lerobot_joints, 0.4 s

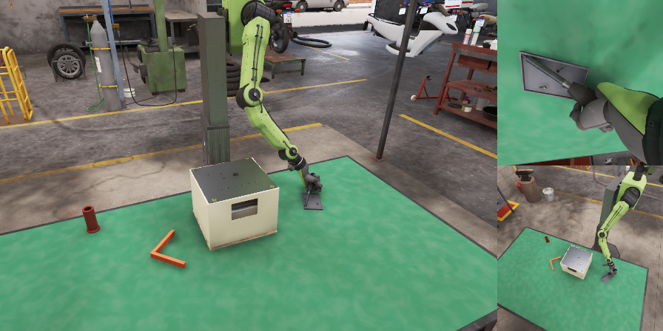R joints -24 32 59 2 -115, 278 -522 41, 82 -55 -19, -2 31 -95, 0, tips 35 63 103, 20 37 68, 6 36 68, -9 33 62. Torso joints 902. Base. Camera -367 -1631 846, 23 84 -49, 97 -26 1
{"j1.pos": -23.8, "j2.pos": 31.6, "j3.pos": 59.0, "j4.pos": 2.5, "j5.pos": -115.2, "grip.pos": 0, "thumb_x.pos": 34.7, "thumb_y.pos": 62.8, "thumb_z.pos": 102.9, "index_x.pos": 19.8, "index_y.pos": 36.9, "index_z.pos": 67.9, "middle_x.pos": 5.9, "middle_y.pos": 36.1, "middle_z.pos": 67.7, "ring_x.pos": -9.5, "ring_y.pos": 33.4, "ring_z.pos": 61.8, "t1.pos": 901.5, "forward.pos": 0.0, "left.pos": 0.0, "turn_left.pos": 0.0}

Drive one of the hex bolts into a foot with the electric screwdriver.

{"j1.pos": -24.8, "j2.pos": 31.8, "j3.pos": 60.3, "j4.pos": 2.1, "j5.pos": -114.9, "grip.pos": 0, "thumb_x.pos": 34.1, "thumb_y.pos": 64.9, "thumb_z.pos": 101.7, "index_x.pos": 20.5, "index_y.pos": 46.7, "index_z.pos": 56.7, "middle_x.pos": 4.9, "middle_y.pos": 45.2, "middle_z.pos": 60.7, "ring_x.pos": -10.2, "ring_y.pos": 42.4, "ring_z.pos": 51.8, "t1.pos": 901.5, "forward.pos": 0.0, "left.pos": 0.0, "turn_left.pos": 0.0}
